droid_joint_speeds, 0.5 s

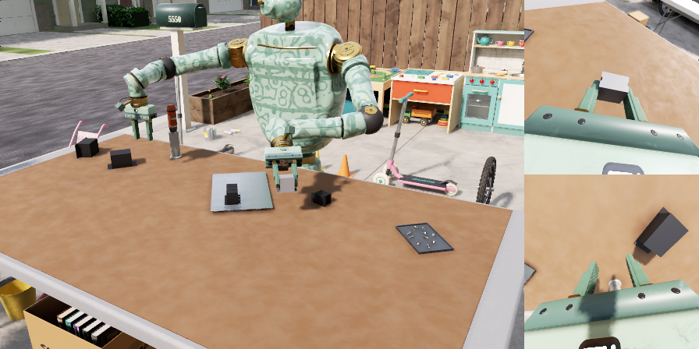R joints 83 57 -73 87 117 -112 -123, 540 -379 131, 0 0 -100, 13 -99 0, 50. L joints 64 37 -72 99 39 -113 -50, 627 288 113, 69 51 -51, 59 -80 0, 41. Torso joints 269. Base. Camera 1760 944 662, -78 -51 -37, -54 84 -3

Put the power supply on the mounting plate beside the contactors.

[0.00, 0.00, 0.00, 0.00, 0.00, 0.00, 0.00, 0.55, 0.00, 0.00, 0.00, 0.00, 0.00, 0.00, 0.00, 0.72, 0.000, -0.052, -0.217, -0.005]
